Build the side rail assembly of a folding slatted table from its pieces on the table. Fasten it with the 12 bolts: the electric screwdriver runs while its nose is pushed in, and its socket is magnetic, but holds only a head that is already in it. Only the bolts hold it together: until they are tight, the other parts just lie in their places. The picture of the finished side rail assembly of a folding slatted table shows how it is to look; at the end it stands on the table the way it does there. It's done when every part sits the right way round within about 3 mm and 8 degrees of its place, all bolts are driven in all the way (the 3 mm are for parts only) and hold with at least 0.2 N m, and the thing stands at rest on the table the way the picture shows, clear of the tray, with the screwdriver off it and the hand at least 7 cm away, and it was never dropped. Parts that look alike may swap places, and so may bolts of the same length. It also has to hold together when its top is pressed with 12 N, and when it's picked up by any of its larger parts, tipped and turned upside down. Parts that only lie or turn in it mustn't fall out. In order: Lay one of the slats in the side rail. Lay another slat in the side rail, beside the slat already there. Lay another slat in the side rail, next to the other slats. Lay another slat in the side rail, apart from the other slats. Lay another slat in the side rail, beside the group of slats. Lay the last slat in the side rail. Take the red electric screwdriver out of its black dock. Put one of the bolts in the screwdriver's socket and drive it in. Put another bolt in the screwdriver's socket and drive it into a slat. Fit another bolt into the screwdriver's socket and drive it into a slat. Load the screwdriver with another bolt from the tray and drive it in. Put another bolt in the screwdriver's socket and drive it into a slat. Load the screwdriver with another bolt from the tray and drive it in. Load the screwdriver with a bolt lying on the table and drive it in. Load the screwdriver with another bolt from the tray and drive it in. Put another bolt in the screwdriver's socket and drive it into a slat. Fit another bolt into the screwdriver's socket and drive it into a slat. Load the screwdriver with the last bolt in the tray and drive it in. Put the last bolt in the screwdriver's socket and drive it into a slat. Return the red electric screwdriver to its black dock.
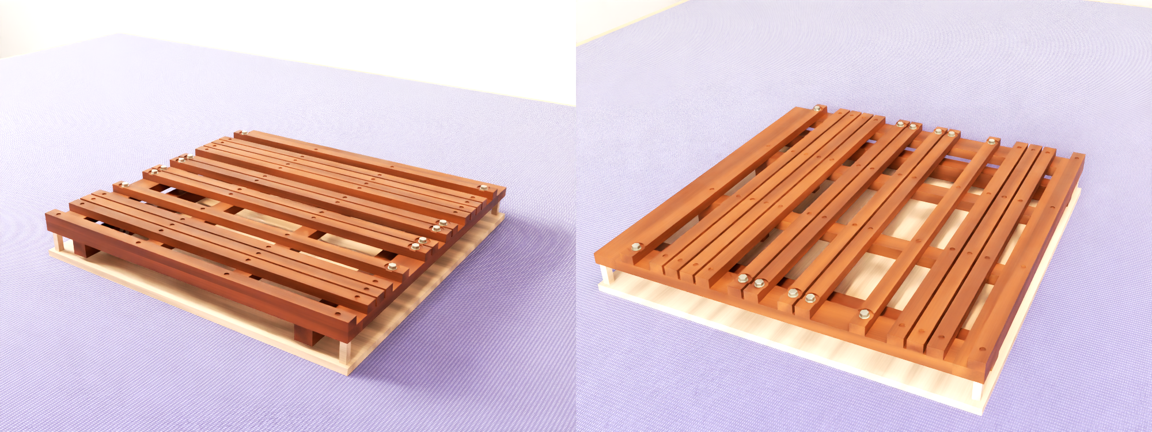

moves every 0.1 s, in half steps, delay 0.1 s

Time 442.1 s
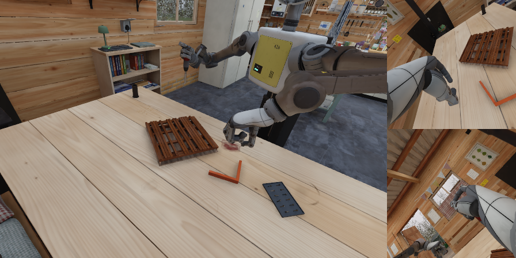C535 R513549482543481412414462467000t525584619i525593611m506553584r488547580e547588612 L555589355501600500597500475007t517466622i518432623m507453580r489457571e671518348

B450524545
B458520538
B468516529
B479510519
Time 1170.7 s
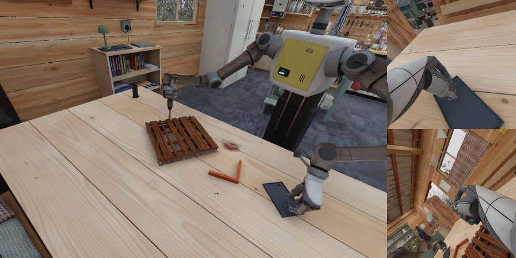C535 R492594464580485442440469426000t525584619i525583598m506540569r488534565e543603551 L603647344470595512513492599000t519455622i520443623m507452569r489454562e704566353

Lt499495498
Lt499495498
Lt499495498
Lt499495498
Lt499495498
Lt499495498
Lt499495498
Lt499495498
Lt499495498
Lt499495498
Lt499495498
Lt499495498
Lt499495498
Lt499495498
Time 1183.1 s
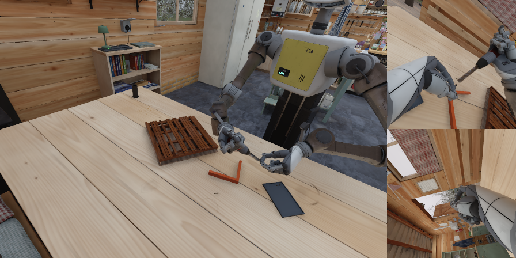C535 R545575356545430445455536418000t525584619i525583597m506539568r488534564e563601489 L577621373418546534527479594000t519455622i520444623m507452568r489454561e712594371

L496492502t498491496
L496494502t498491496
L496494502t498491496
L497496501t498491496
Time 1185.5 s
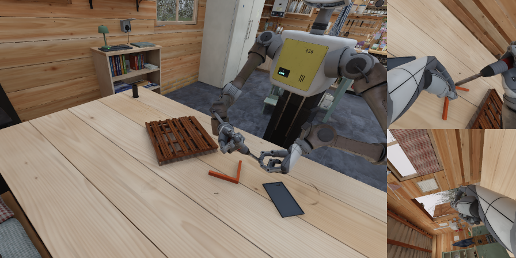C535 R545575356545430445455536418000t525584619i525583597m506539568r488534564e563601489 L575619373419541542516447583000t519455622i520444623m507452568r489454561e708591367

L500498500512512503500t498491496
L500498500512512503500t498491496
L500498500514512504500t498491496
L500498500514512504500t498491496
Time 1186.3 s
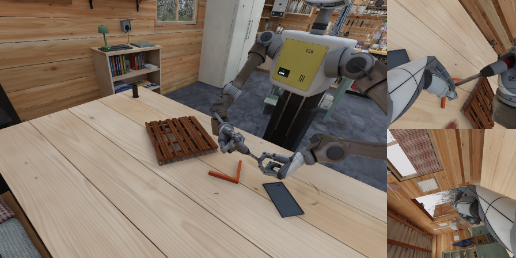C535 R545575356545430445455536418000t525584619i525583597m506539568r488534564e563601489 L575619373426525562533433566000t519455622i520444623m507452568r489454561e709579360

L500498500512512503500t497491496
L499500502514514504500t497491496
L500500500514512504500t497491496
L501500498513512501500t497491496e467442473
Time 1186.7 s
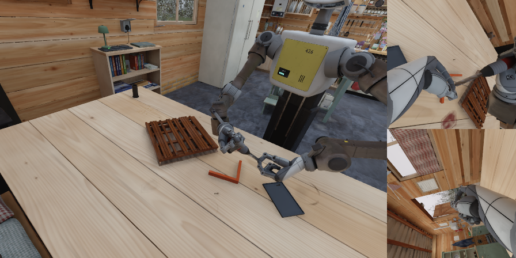C535 R545575356545430445455536418000t525584619i525583597m506539568r488534564e562601489 L575619374431516571541428555000t519455622i520444623m507452568r489454561e705567354

L501500498513512501500t497491496
L502502497511510502500t497491496
R502496504501500498500 L499498502511512502500t497491496e477500496
L499496506512514503500t497491496
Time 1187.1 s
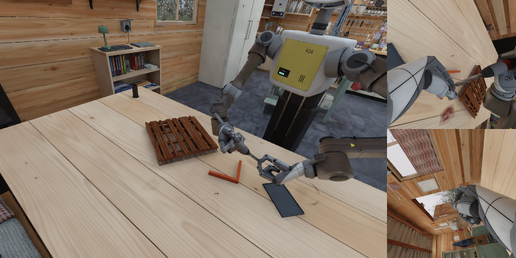C535 R545575356545430445455536418000t525584619i525583597m506539568r488534564e563601489 L575620372436507577546424545000t519455622i520444623m507452568r489454561e700561351

L498494508514514504500t497491496e489546510
L500498504514514504500t497491496
L498498503514514504500t497491496
L498500503514514504500t497491496
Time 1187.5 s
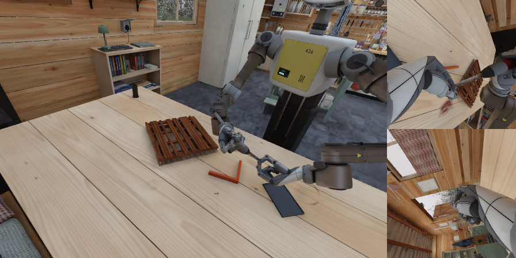C535 R545575356545430444455536418000t525584619i525583597m506539568r488534564e562601489 L575619373444497583552421533000t519455622i520444623m507452568r489454561e699570353

L498500503514512504500t497491496
L498500503514512504500t497491496
L498498503514514504500t497491496
L498498503514514504500t497491496
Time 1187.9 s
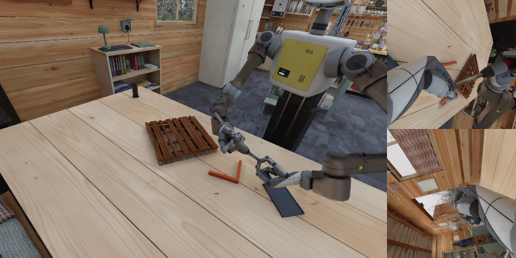C535 R545575356545430444455536418000t525584619i525583597m506539568r488534564e562601489 L575619373450488586556420521000t519455622i520444623m507452568r489454561e697576355

L496498502514512504500t497491496
L498498503t497491496
Lt497491496
L501496503500502500500t497491496
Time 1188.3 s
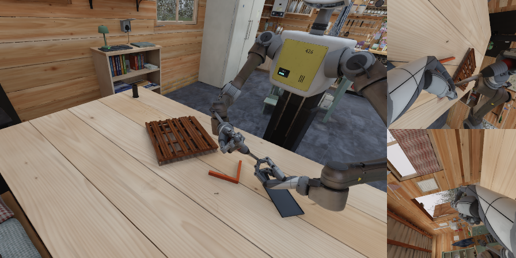C535 R545575356545430444455536418000t525584619i525583597m506539568r488534564e562601489 L575619373457479588559420509000t519455622i520444623m507452568r489454561e693581357

Lt497491496
Lt497491496
Lt497491496
L500498504t497491496
Lt497491496
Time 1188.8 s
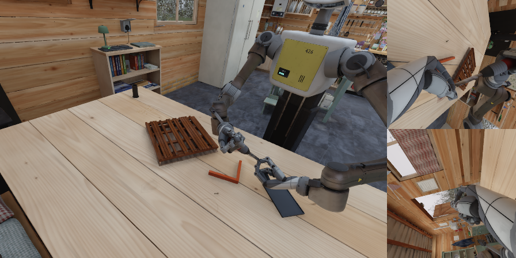C535 R545575356545430444455536418000t525584619i525583597m506539568r488534564e562601489 L575619373458478588559420509000t519455622i520444623m507452568r489454561e693581357

Lt498493497i501506498
Lt498494497i501504498
L501498505t499495498
Lt499495498i501503499m500500501r500500501
L504500505t499496498i500502499m500500502r500501502
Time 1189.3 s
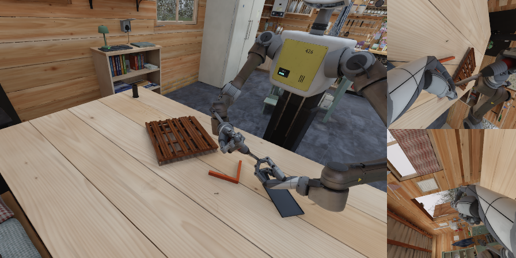C535 R545575356545430444455536418000t525584619i525583597m506539568r488534564e562601489 L575619374458478588559420509000t519455622i520444623m507452568r489454561e693581357

L505502503t499496498m500501503
L509504505t499497498m500501503r500501502
L510504506t499497498r500500502
L510506506t499497499m500500502r500500502
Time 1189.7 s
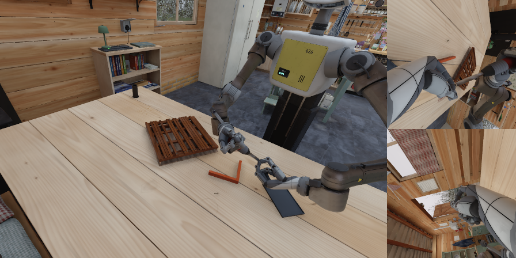C535 R546575356545430444455536418000t525584619i525583597m506539568r488534564e562601489 L577620374458479588559420509000t519455622i520444623m507453571r489455563e694582358

L510506506t499497499i500501500
L509504505t499497499m500500502r500501501
Lt499497499
Lt499497499r500500501
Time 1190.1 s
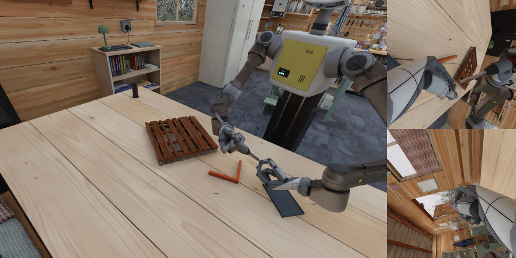C535 R545575356545430444455536418000t525584619i525583597m506539568r488534564e562601489 L578621374458479588559420509000t519455623i520443623m507453573r489456565e695582358

L501498503t499497499r500500501
Lt499498498
Lt499498498
Lt499498498
Lt499497499m499500501
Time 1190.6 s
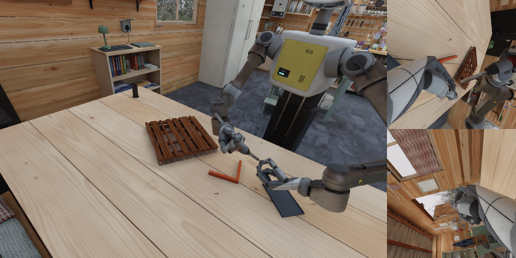C535 R545575356545430444455536418000t525584619i525583597m506539568r488534564e562601489 L578621374458479588559420509000t519455622i520444623m507453574r489456566e695582358

Lt499497499
Lt499497499
Lt499498499
Lt499498499
Lt499498499
Lt499498500
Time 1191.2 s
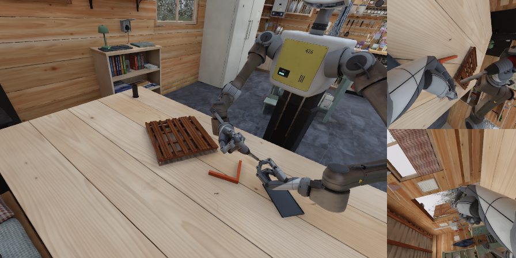C535 R545575356545430444455536418000t525584619i525583597m506539568r488534564e562601489 L578621374458479588559420509000t519455622i519443624m507453574r489456566e695582358

Lt499498500i501502499
Lt499498499
Lt499497499i500503499
Lt499497499
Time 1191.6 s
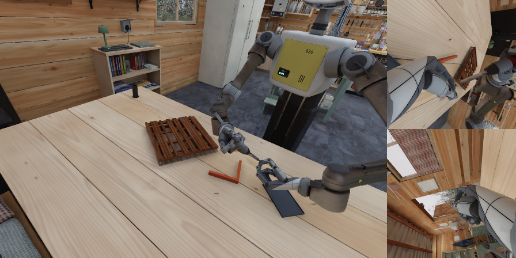C535 R545575356545430444455536418000t525584619i525583597m506539568r488534564e562601489 L578621374458479588559420509000t519455622i520443624m506453574r489456566e695582358

Lt499497499
Lt499497499
Lt499497499
Lt499497499
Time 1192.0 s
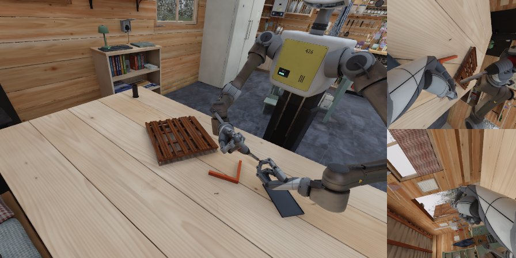C535 R545575356545430444455536418000t525584619i525583597m506539568r488534564e562601489 L578621374458479588559420509000t519455623i519444624m507453574r489456566e695582358

Lt499497499
Lt499497499
Lt499497498
Lt499497498
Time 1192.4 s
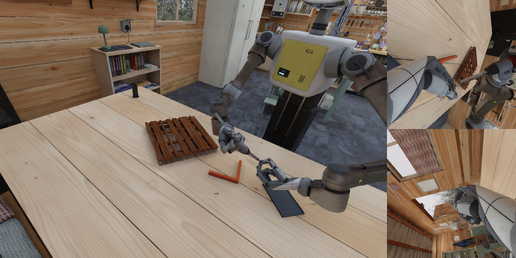C535 R545575356545430444455536418000t525584619i525583597m506539568r488534564e562601489 L578621374458479588559420509000t519455623i519443624m507453574r489456566e695582358

Lt499497498
Lt499497499
R501496503 L502498504t499497499
R493488500 L513506505498500499500t499497499
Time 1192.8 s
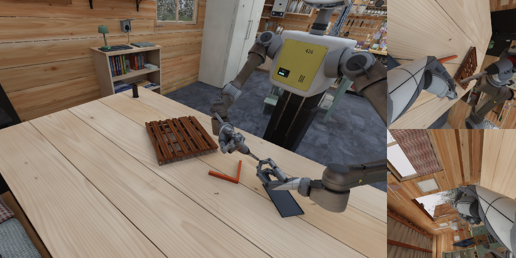C535 R545575356545430444455536418000t525584619i525583597m506539568r488534564e562601489 L578621374458479588559420509000t519455623i519444624m507453574r489456566e695582358

R482480499 L526518506494498499500t499497499
R469470500499502502500 L535524504484496495500t499497499
R461464507500502504500 L537522501476496490500t499497499e529458487
R455464524501506510500 L534514494468496488500t499497498
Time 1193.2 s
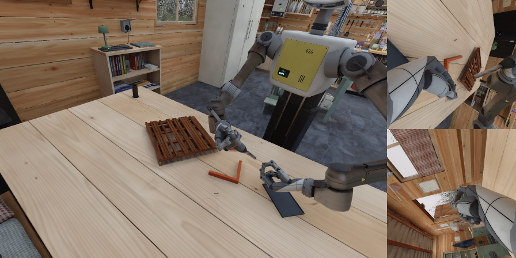C535 R539570356545430445454535418000t525584619i525583597m506539568r488534564e559597488 L584627375456489589556419518000t519455623i519444624m507453574r489456566e701578357

R452470546501510517500e457486537 L530510485464496486500t499497498
R456478562501514522500 L526508480464494486500t499497499
R463486569501514526500 L522506476463494487500t499497499
R469494575501514526500 L521504473463494487500t499497499
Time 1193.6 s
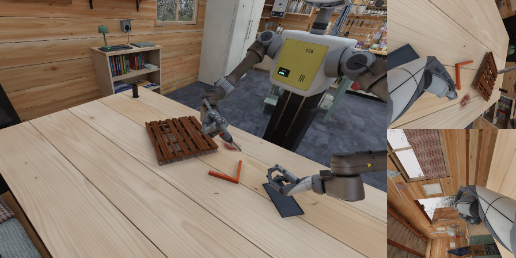C535 R531566365549437440444529423000t525584619i525583597m506539568r488534564e552596496 L589630371453513587548421538000t519455623i520444624m507453574r489456566e705567354

R474494575501512526500e473512565 L521502473463494485500t499497499
R475496576499512525500e478512564 L520502475464494486500t499497499
R474494575498514527500 L518502474463494487500t499497498
R474494575500514528500 L518502474463494487500t499497498
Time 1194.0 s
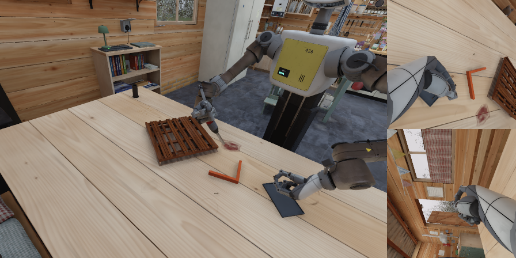C535 R524566382555448434430515430000t525584619i525583597m506539568r488534564e544599515 L594633363453544576537431562000t519455623i520444624m507453574r489456566e707552351

R474494575501512526500 L515502474463494487500t499497499
R474496575499512525500e496510558 L515504474464494486500t499497499
R474494575498512527500 L515506474464494486500t499497499
R474492575500512528500 L515506474463494487500t499497499
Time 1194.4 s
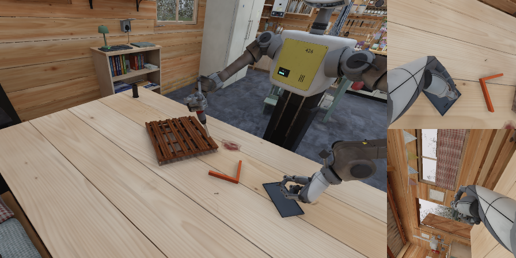C535 R518566397557459429422500437000t525584619i525583597m506539568r488534564e542601529 L598635356456567560527446580000t519455623i520444624m507453574r489456566e710552352

R475494576501514526500 L515506474463494487500t499497499
R475494576499514525500e511516551 L515508474463494487500t499497498
R474496575498512527500e517520545 L516512477463494487500t499497498
R473496572499512525500 L514520480464494486500t499497499
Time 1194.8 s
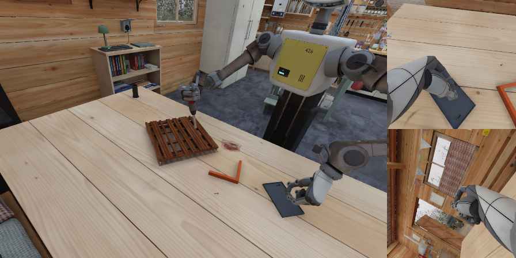C535 R513566413556470423417485446000t525584619i525583597m506539568r488534564e543603542 L601637349461584538520467592000t519455623i520444624m507453574r489456566e710556353

R476494567500512523500 L510524483464494486500t499497499
R478494559500508519500 L509534489466494487500t499497499
R482494550499504513500 L508542495471494490500t499497499
R486496536 L505540499481496493500t499497498
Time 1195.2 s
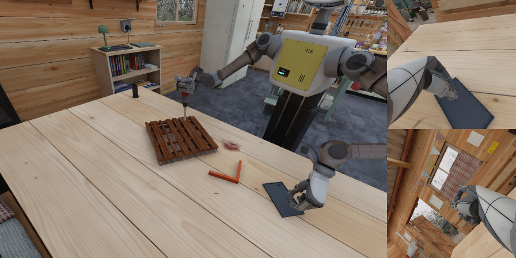C535 R508566425554478419417473451000t525584619i525583597m506539568r488534564e545605550 L603644345468593516514488598000t519455623i520444624m507453574r489456566e707566354

R491496523500502504500 L503528499t499497498
R496494514e501500503 L502518501497500498500t499497499
R498496511e499498502 L501512503t499497499
R499496509 L501508503t499497499
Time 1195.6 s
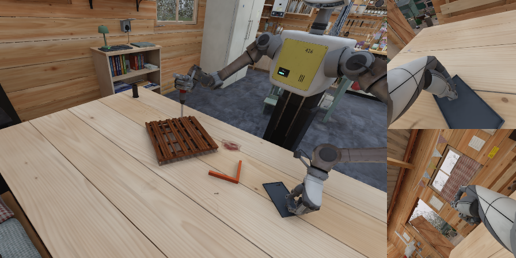C535 R506566428554478419417472452000t525584619i525583597m506539568r488534564e546606552 L603649345470595512514492599000t519455623i520444624m507453574r489456566e706570356

R499498506 L502506501t499497499
R500498504 Lt499497499
R501496505 L501502503t499497498
L501500503t499497498
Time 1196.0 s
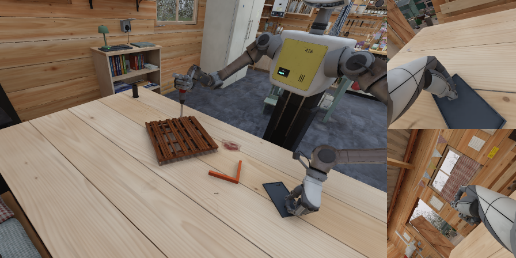C535 R506566429554478419417472452000t525584619i525583597m506539568r488534564e547606553 L603650345470595512514492599000t519455623i520444624m507453574r489456566e706571356

Lt499497499
Lt499497499
Lt499497499
Lt499497498
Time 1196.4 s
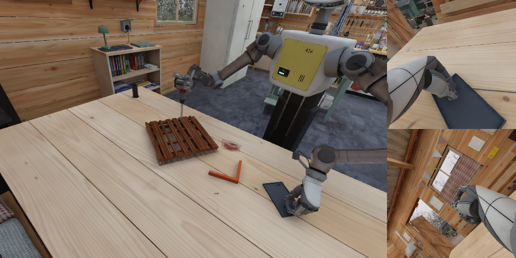C535 R506566429554478419417472452000t525584619i525583597m506539568r488534564e546606553 L603650345470595512514492599000t519455623i520444624m507453574r489456566e706571356

Lt499497498
Lt499497499
L502500501t499497499
L502504501t499497499
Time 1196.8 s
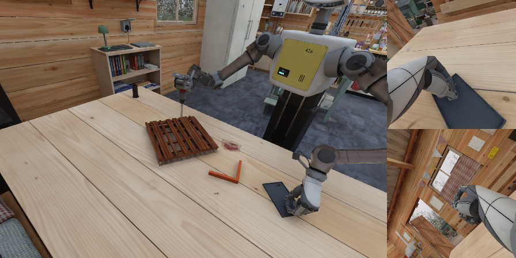C535 R506566429554478419417472452000t525584619i525583597m506539568r488534564e546606553 L603650345470595512514492599000t519455623i520444624m507453574r489456566e706571356

L502506501t499497499
L502506501t499497499
Lt499498499i500501499
R501498503 L502500501t500500499i500501500
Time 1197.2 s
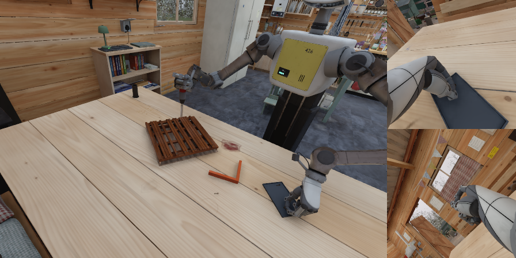C535 R506566429554478419417472452000t525584619i525583597m506539568r488534564e546606553 L604652344470595512514492599000t519455623i520444624m507453574r489456566e706572356

Lt500501500i500499500
Lt500501500
Lt500501500i500498500
Lt500502500
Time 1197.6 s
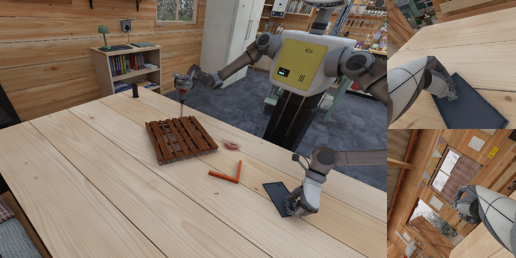C535 R505566429554478419417472452000t525584619i525583597m506539568r488534564e547606553 L604652344470595512514492599000t519456623i520443624m507453574r489456566e706572356

Lt499505500i499495500
Lt499507500m500500502r500501502
Lt499504500r500501504
Lt500501500i499497501m500500502
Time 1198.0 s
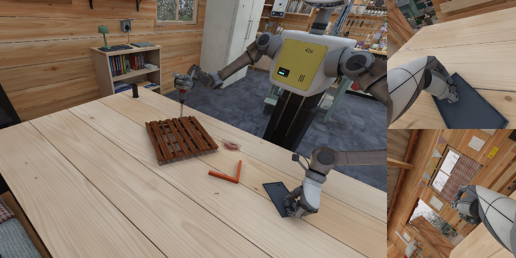C535 R505566429554478419417472452000t525584619i525583597m506539568r488534564e547606553 L604652344470595512514492599000t518462623i519439623m507453576r489457568e706572356

Lt500499500m500500502r500500503
Lm500500502
L501496503m500500502
L502492501m500500503
L502488501t500499499
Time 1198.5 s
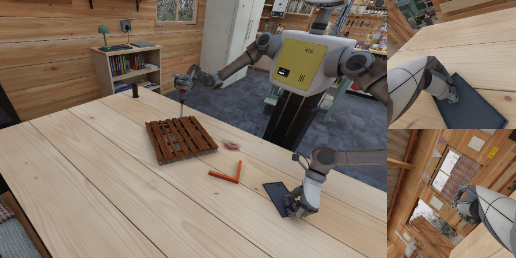C535 R505566429554478419417472452000t525584619i525583597m506539568r488534564e547606553 L604651344470595512513492599000t518461623i519436624m507453579r489457571e706572356

L506484501t500497499i500503499m500499500r500500499
L512484500m500500497r500500497
L516488500m500500497
L516492500t500498500i500502499m500500497r500499497e507486497
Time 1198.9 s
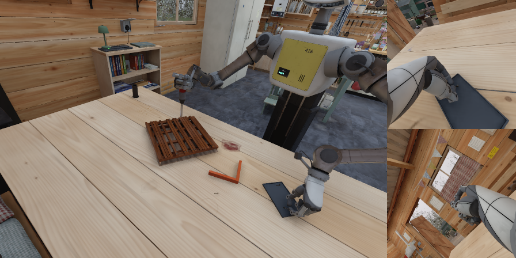C535 R505566429554478419417472452000t525584619i525583597m506539568r488534564e547606553 L606649344470595512513492599000t518459622i519439623m507453577r489456569e708569356

Lt500501500i500500501m500500502r500500503
Lt500501501i500500501
hold
L502498501m500499502
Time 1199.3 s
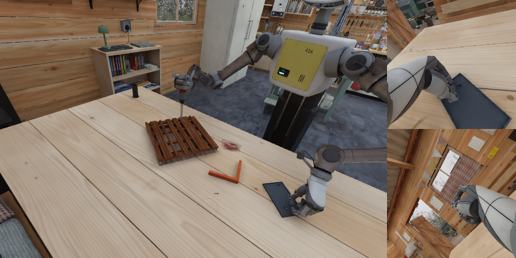C535 R505566429554478419417472452000t525584619i525583597m506539568r488534564e547606553 L607649344470595512514492599000t518459622i519439624m507454579r489456571e708568355

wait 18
L501498503
L496502502500508500500
L489506503500516500500
L487508502500518500500
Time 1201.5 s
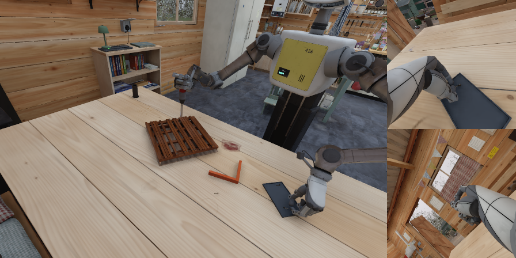C535 R505566429554478419417472452000t525584619i525583597m506539568r488534564e547606553 L606649344471595513517492598000t518459623i519439624m507453580r489456571e708568355

L487506502500518500500
L495506501
L499506502
L501508503
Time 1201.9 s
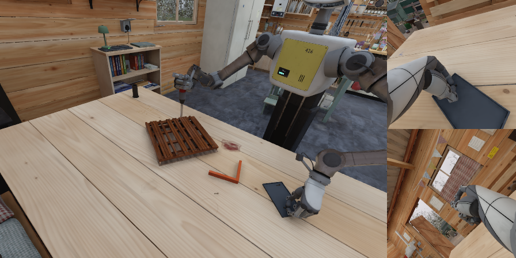C535 R505566429554478419417472452000t525584619i525583597m506539568r488534564e547606553 L604651344472595516527492596000t518459623i519439624m507453580r489456571e707568355

L501506503
hold
L502506504
hold
Lt500499500
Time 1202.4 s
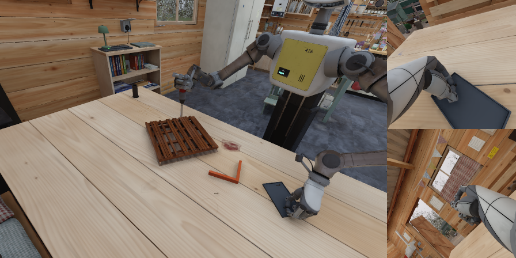C535 R506566429554478419417472452000t525584619i525583597m506539568r488534564e547606553 L604652344472595516527492596000t518459622i519440623m507453580r489456571e707569356

Lt501496500i500503501
Lt501495500i500504501
Li500504501
Lt500498499i500501499
Lt501495498i501503498m500500497r500500497
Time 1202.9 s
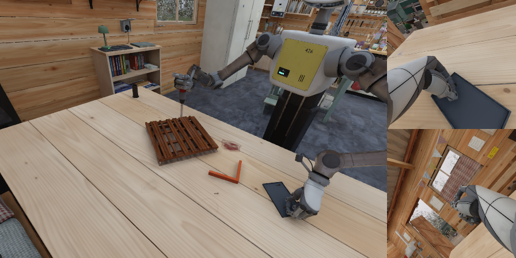C535 R506566429554478419417472452000t525584619i525583597m506539568r488534564e547606552 L604652344472595516527492596000t519456623i520444624m507453580r489456571e707569356

Lt500495498
L502502501t500496499m500500496r500500497
L502498501t500496499m500500497r500500497
L502494501m500500497r500500497
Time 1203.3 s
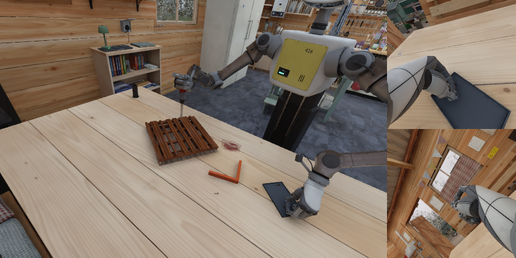C535 R505566429554478419417472452000t525584619i525583597m506539568r488534564e547606553 L604652344472595516527492596000t519456622i520444623m507453576r489456568e707569356

L502490501m500500497r500500497
L501484503t500496498m500500497r500499497
L501480503t500496498m500500497r500499497
L501480503m500500497
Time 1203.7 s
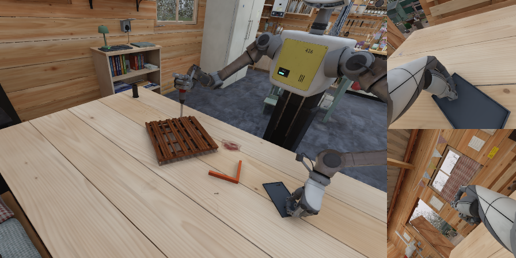C535 R505566429554478419417472452000t525584619i525583597m506539568r488534564e546606553 L604650344472595516527492596000t519455622i520444623m507452572r489456564e708568355

L502480501m500500497r500499498
L502486501m500499498
Lr500499499
hold
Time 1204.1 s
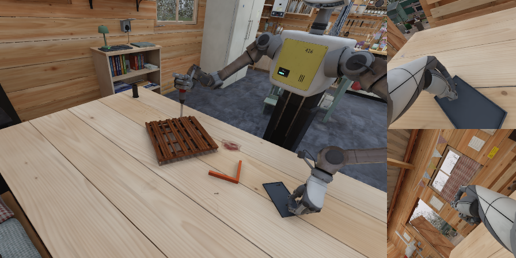C535 R505566429554478419417472452000t525584619i525583597m506539568r488534564e547606553 L604647344472595516527492596000t519455622i520444623m507452569r489455562e708566355

hold
hold
hold
hold
hold
hold
hold
hold
hold
hold
hold
hold
hold
hold
hold
hold
hold
hold
hold
Lt501495498
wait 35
Lt502495498
hold
R507498492 L498492503
R512498479500498500500 L491484507502500504500e491492495
R518498466500496496500 L489480507503500507500
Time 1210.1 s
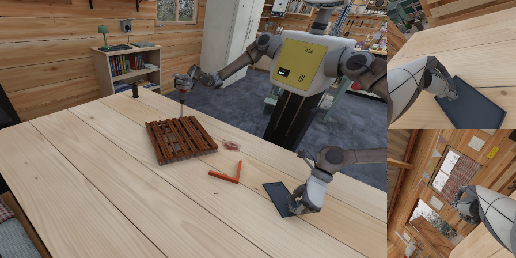C535 R506566428554478419417472452000t525584619i525583597m506539568r488534564e546606551 L603647344472595516527491596000t519455622i520443623m507451569r489454561e708565354

R521498457501496491500 L490482506504498509500
R526498448501492487500 L492484505506498510500t502495498
R528498442501490482500e482484459 L492484505507498511500t502495498
R526498437502488478500m500502496 L491482504508498514500t502496498
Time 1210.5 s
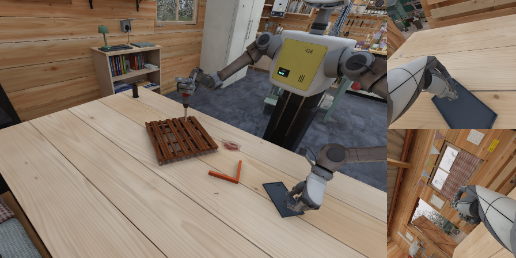C535 R511566417556474422417479448000t525584619i525583597m506539568r488534564e544604544 L601643345465592519526490596000t519455622i520443623m507451569r489454561e709564354

R526498434501488475500e481480449 L491480504507498516500t502496498
R526498434501488475500 L490482506509496517500t502496498
R526496437502488478500 L489480507509496517500t502495498
R526496437502488478500 L489482507509498517500t502495498
